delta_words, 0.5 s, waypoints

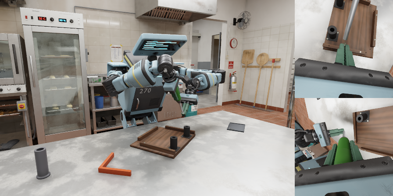R 152 167 950, 35 77 54, -34 64 -69, 33. L 212 294 1055, -36 76 -55, -84 -1 54, 2. Base. Camera 421, 0 19 98, 100 1 0

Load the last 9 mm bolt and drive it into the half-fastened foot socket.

R up 1 tipaway 0 close 9 L up 5 near 5 open 2 B500500500
